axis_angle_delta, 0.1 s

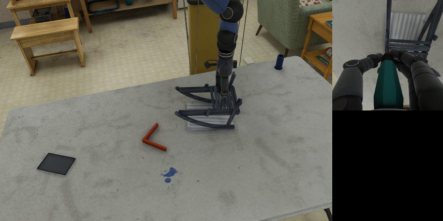R 908 -287 235, 1 -1 -100, -97 24 -1, 18, tips 0 -23 176, 15 15 177, -15 19 177. Base. Camera 1864 -687 1038, -74 11 -66, 20 98 -7

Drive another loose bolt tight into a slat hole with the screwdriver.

position: -0.2 0.1 0.1; rotation: 0.13 -0.99 0.00 1.1; gripper: 0.3; thumb: 0.0 2.1 -0.9; index: 0.0 -1.6 -0.6; middle: 0.0 -1.8 -0.8
